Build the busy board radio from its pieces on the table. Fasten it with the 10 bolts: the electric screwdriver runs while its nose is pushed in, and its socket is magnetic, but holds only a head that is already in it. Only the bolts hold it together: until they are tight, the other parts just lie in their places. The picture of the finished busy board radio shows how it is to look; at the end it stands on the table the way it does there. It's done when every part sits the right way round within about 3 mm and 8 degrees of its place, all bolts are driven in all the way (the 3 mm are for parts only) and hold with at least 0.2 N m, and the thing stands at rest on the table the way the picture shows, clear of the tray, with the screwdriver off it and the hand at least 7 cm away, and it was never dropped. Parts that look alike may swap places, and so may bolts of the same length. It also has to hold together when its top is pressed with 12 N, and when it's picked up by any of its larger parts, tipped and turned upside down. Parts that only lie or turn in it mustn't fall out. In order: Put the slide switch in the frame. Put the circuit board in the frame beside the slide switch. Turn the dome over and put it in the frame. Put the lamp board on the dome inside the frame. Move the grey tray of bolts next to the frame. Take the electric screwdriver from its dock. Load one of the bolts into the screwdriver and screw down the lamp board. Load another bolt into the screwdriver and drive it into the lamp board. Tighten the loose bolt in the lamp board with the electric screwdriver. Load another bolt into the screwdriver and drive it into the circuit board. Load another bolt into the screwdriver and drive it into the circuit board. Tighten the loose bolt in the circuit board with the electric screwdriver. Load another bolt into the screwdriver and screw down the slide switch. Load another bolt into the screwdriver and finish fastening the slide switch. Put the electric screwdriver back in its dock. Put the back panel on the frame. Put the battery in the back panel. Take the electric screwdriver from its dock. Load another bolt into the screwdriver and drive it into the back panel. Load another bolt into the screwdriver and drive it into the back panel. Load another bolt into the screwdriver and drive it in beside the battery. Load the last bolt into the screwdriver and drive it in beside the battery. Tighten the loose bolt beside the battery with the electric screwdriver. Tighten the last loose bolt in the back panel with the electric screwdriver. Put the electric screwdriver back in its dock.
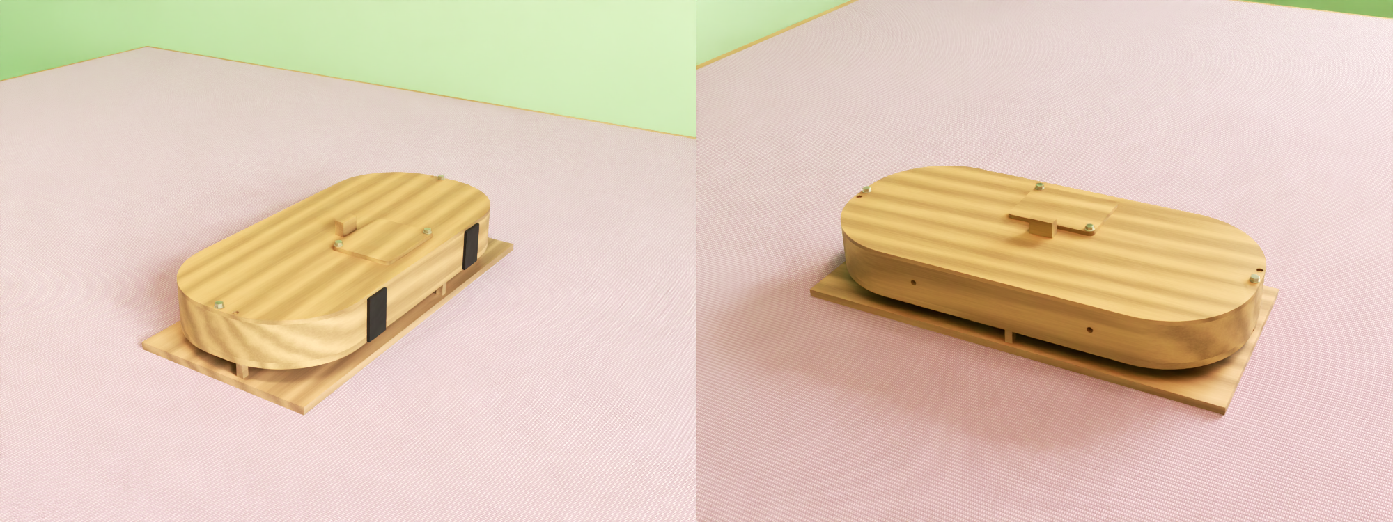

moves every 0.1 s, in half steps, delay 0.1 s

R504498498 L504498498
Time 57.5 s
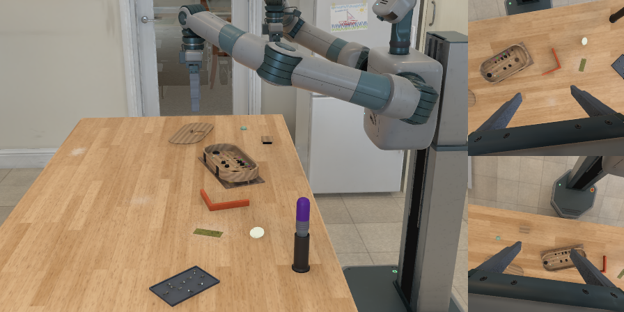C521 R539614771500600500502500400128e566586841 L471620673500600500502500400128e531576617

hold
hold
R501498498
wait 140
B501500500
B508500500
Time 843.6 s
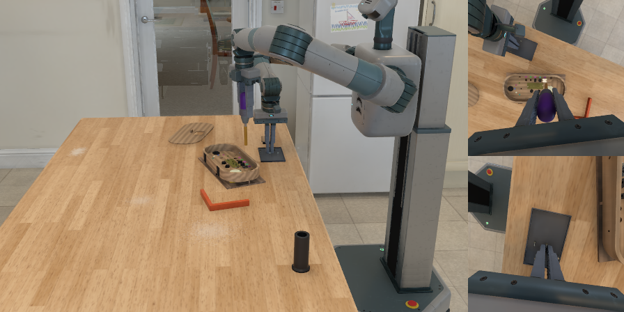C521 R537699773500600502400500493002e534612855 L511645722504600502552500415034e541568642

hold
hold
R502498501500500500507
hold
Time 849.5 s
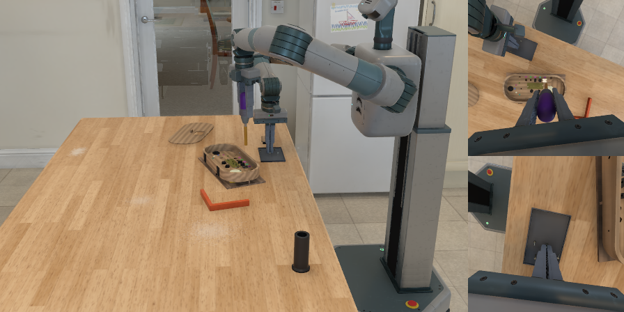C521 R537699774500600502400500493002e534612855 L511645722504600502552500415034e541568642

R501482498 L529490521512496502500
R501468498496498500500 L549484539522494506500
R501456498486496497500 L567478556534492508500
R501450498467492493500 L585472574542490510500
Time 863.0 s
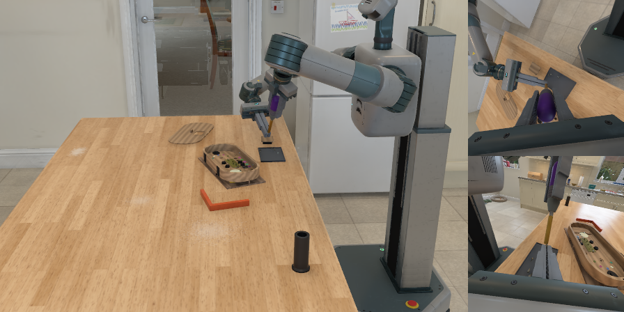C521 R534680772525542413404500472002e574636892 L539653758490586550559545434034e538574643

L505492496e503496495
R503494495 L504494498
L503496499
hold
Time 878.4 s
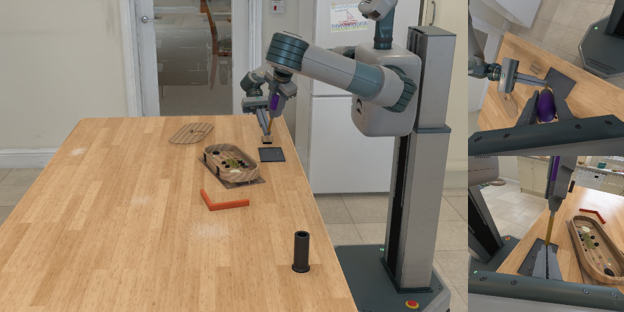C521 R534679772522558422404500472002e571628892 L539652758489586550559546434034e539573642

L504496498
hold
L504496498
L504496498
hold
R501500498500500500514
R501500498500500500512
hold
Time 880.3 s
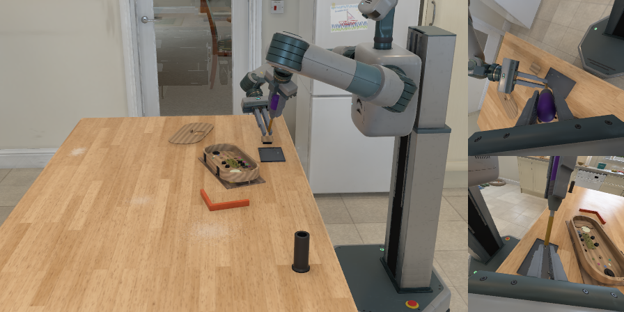C521 R534679772522558422404500472014e571628891 L539652758490586550559546434034e539573642

hold
hold
hold
hold
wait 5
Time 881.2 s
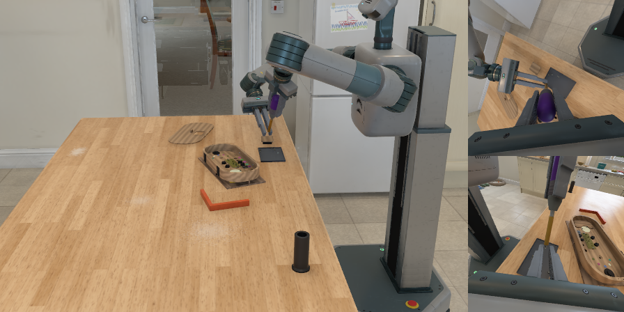C521 R534679772522558422404500472014e571628891 L539652758490586550559546434034e539573642

hold
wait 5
R502496501 L502494497
R500494504 L504490493
R495490509503504495517 L502482488
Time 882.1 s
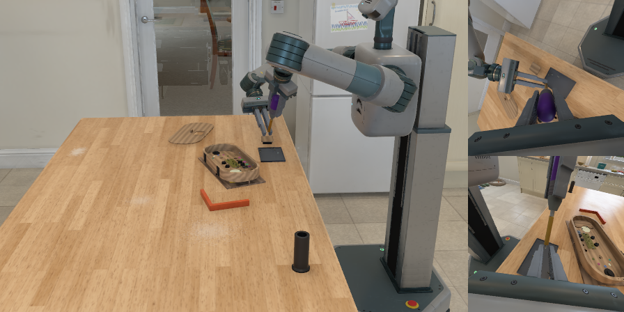C521 R534679772522558422404500472014e571628891 L539652758490586550559546434034e539573642

R489484512505510487500 L501472478497502501500
R481478505510520474517 L494466467494502499500
R471472490517534454500 L480468454486504497500
R463468472525548436511 L460476440477506496500
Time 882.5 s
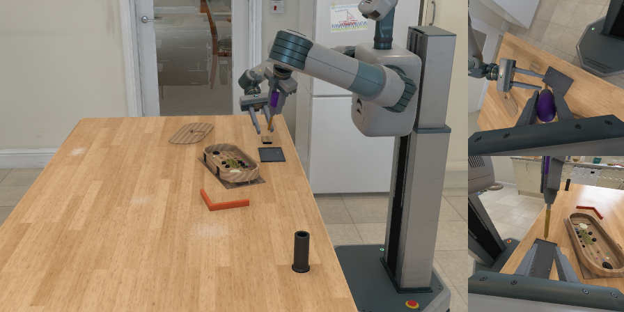C521 R532676773522558422403509479042e571627892 L538648754491587548559544432034e541571639

R455464454531560421500 L439486426469508494500e508490493
R452466443533568413512 L421496416461510492500
R449468436535574410500e421442441 L412500408455510490500
R450474435536576408511 L411506410455512490500e486496536
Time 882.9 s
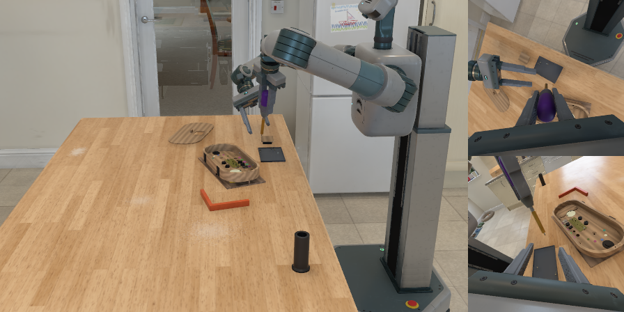C521 R525671766523561424416552515065e561621886 L528646742496595532557529423034e543570637

R450478435536576408500 L416510417457512491500
R450480435538578409511 L426516428463510493500
R453488434537578411500 L444530445471506495500
R453492434539580412512 L461540464480504495500
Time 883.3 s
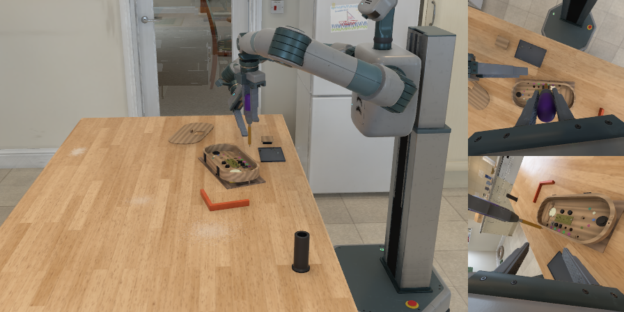C521 R516668756525564427467577555087e549611875 L514648729503599510553507415034e540569642

R451498433539580412500 L478548478
R451502433540582414511 L490552490
R453506434540582414500 L498552496
R453512434539582416511 L501544498499500502500
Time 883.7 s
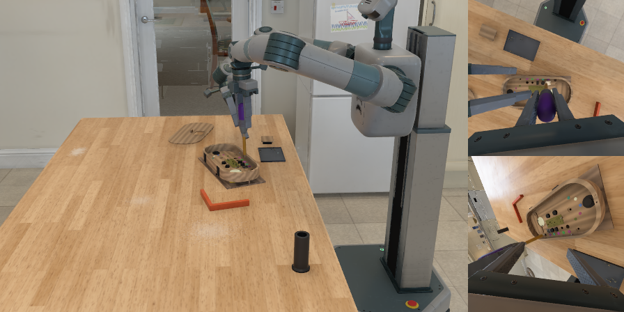C521 R508668745525567430534562571110e539601861 L510657726505600503552500414034e537573645

R453520437538582418500 L503532499e493516505
R457528439535576426506 L503522499
R465534443530566439500
R479542449524550454500
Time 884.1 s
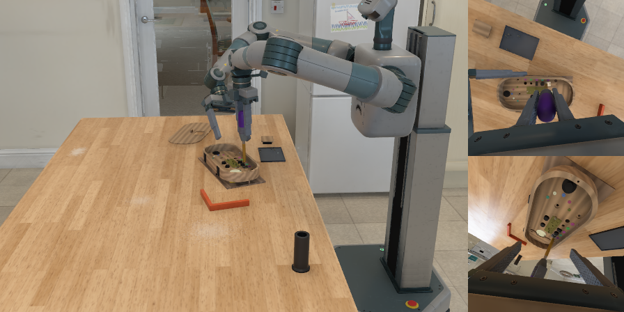C521 R500671735526569432583521553127e531594845 L510663726505600503552500414034e536576646

R492548458515532469500
R501550466510518483500
R505548475
R506538481501504498500
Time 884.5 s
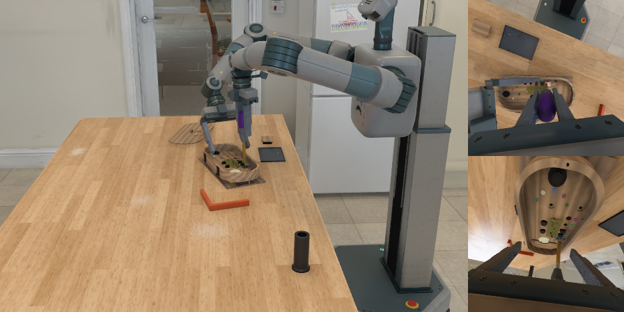C521 R498679728526570434593500537127e527594834 L510663726505600503552500414034e536576646

R506528490
R506520494
R504512498
R503506499
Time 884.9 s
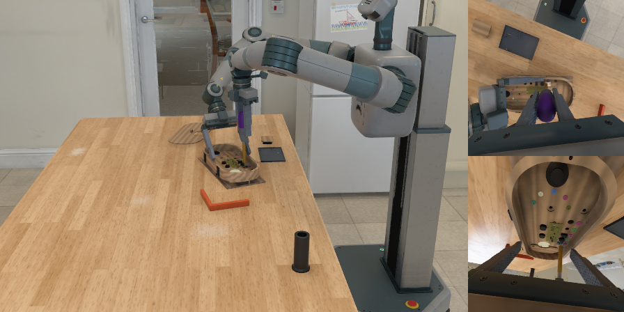C521 R498684726526570434593500536127e525597832 L510663726505600503552500414034e536576646

hold
hold
hold
hold
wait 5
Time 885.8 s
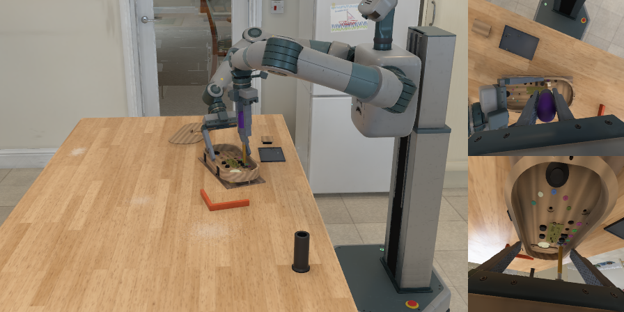C521 R498685726525570433593500536127e525598832 L510663726505600503552500414034e536576646

hold
hold
hold
hold
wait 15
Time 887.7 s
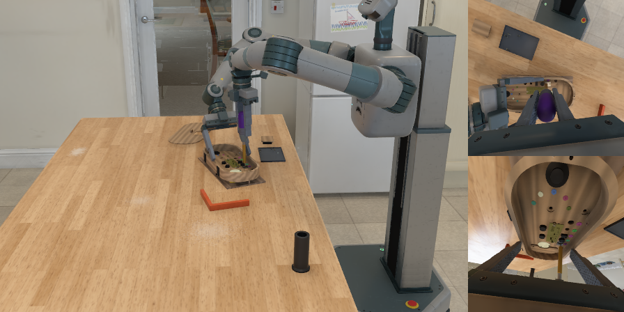C521 R498685726525570433593500536127e525598832 L510663726505600503552500414034e536576646

hold
hold
hold
hold
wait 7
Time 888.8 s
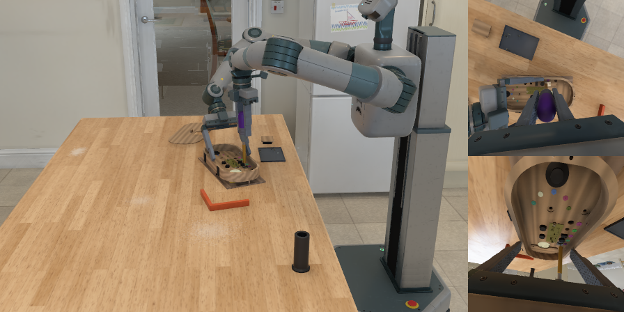C521 R498685726525570433593500536127e525598832 L510663726505600503552500414034e536576646

hold
hold
hold
hold
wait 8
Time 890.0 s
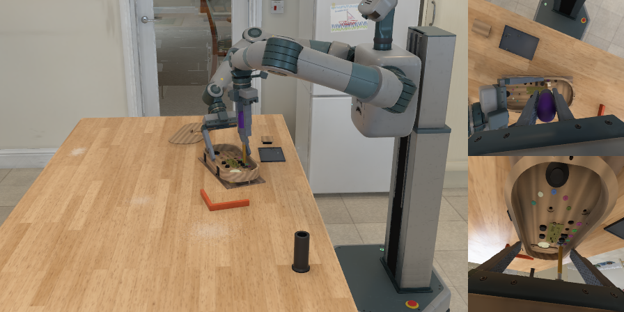C521 R498685726525570433593500536127e525598832 L510663726505600503552500414034e536576646

hold
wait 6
L500498500
L500500500
L502502501
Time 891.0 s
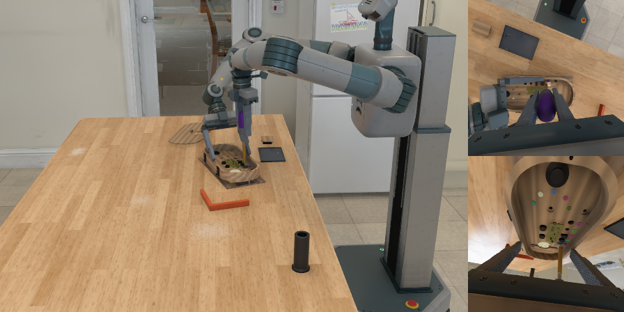C521 R498685726525570433593500536127e525598832 L510663726505600503552500414034e536576646

L502502501
L502502501
L502502501
L500502500
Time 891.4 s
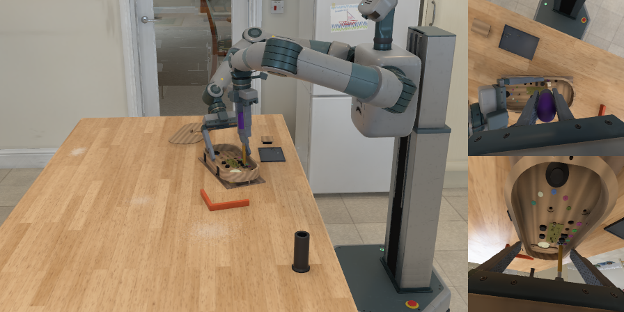C521 R498685726525570433593500536127e525598832 L510664726505600503552500414034e535577646

L498500499
L499498497
L502498497
L505496496
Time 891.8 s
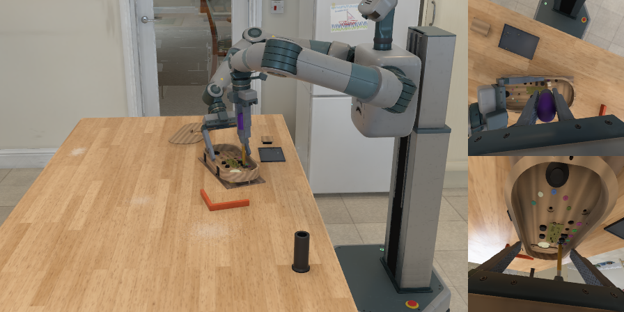C521 R498685726525570433593500536127e525598832 L510664726505600503552500414034e535577646

L506496497
L507496499
L506498501
L502498504
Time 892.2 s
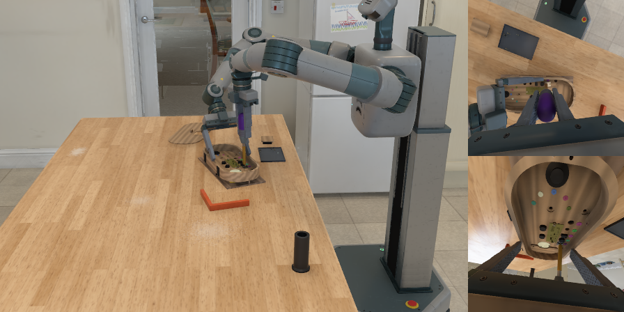C521 R498685726525570433593500536127e525598832 L510664726504600503552500414034e536577646

hold
L501498503
hold
hold
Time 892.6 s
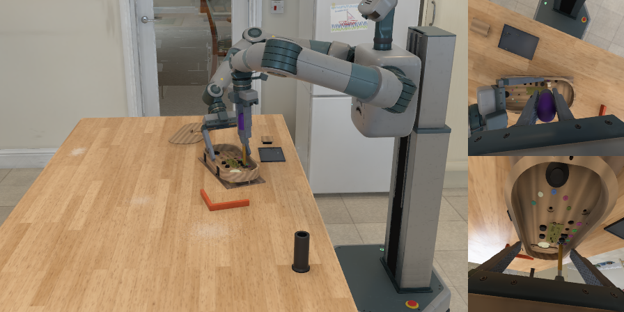C521 R498685726525570433593500536127e525598832 L510665726504600502552500414034e535577646

L501496498
hold
hold
hold
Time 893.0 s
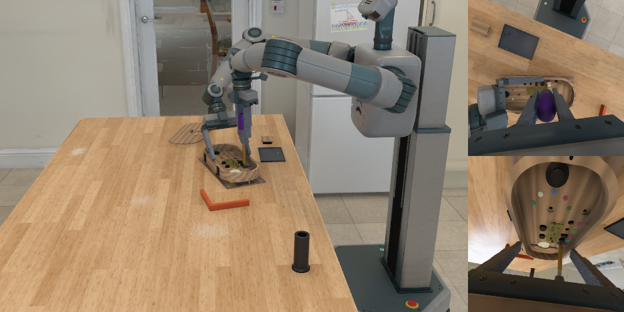C521 R498685726525570433593500536127e525598832 L510665726504600503552500414034e535577646

L503496499
hold
L502498501
L502500501
L502504501
L503504499
L503504499
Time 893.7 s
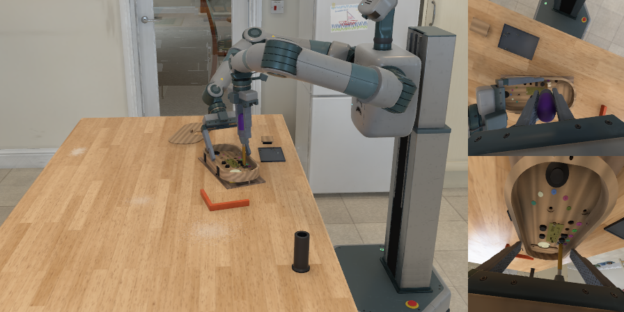C521 R498685726525570433593500536127e525598832 L510665726504600503552500414034e535578646

L503504499
L503504499
hold
R502498501 L503496499
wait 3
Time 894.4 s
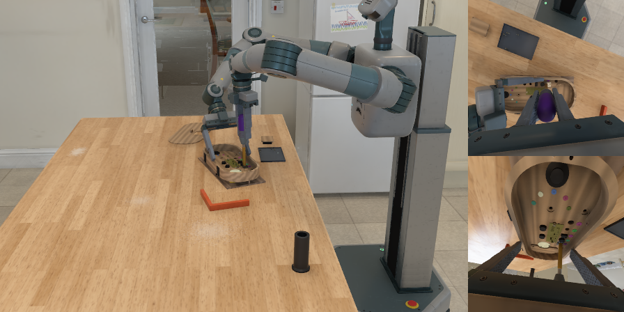C521 R498685726526570433593500536127e525598832 L510666726504600503552500414034e535578646

hold
hold
hold
R503498499
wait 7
L500498500
L497498501
L496500500
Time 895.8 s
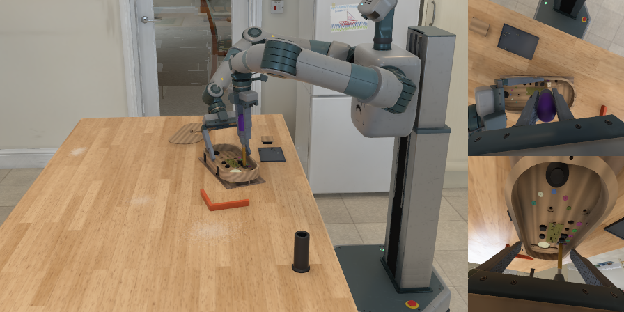C521 R498685726525570434593500536127e525598832 L510665726504600503552500414034e535578646

L499500497
L505498496
L506498497
L508498498
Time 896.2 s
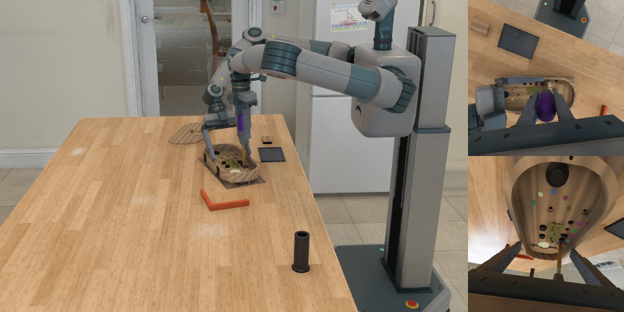C521 R498685726525570434593500536127e525598832 L510666726505600503552500414034e535579646

L509498500
L508498502
L506498506
L503498506
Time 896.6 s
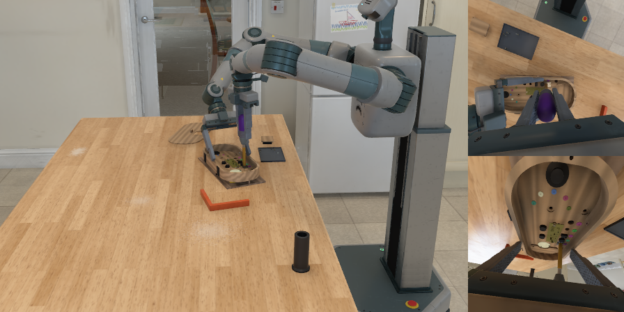C521 R498685726525570434593500536127e525598832 L510666726504600503552501414034e535578646

L500498504
L496498502
L496498500
L499498497
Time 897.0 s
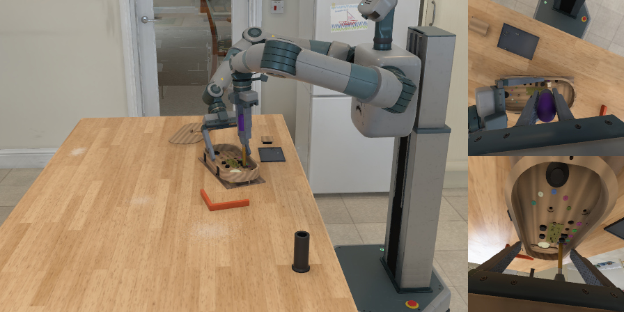C521 R498685726525570434593500536127e525598832 L510666726504600502552500414034e535578647

L500498496
L503498495
L504498498
L505498499
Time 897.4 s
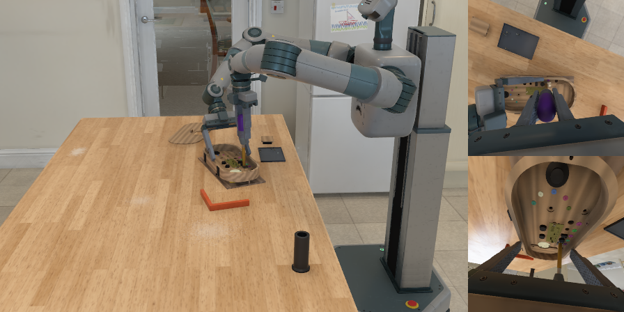C521 R498685726525570434593500536127e525598832 L510666726505600503552500414034e535579646

L506498501
L505498503
hold
L502500504
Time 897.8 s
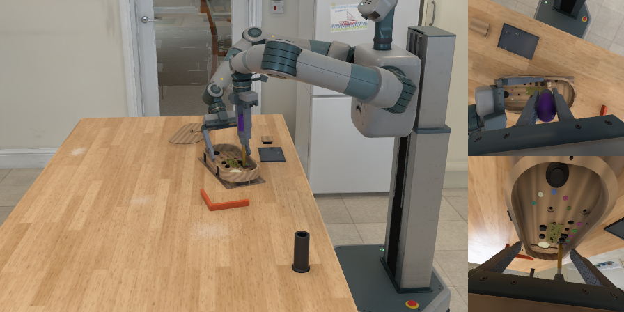C521 R498685726525570434593500536127e525598832 L510666726504600503552500414034e535578646

L501500503
L499500502
hold
L500500500
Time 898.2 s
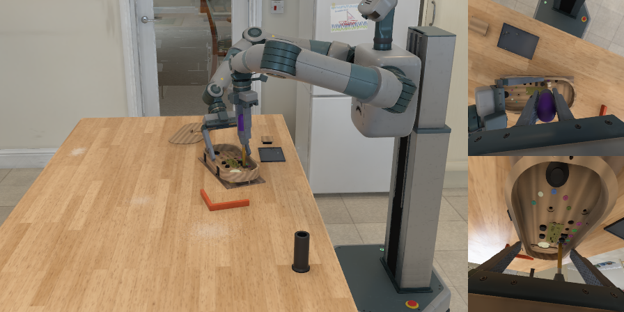C521 R498685726525570434593500536127e525598832 L510666726504600502552499414034e535578647

L501500498
L504500498
hold
hold
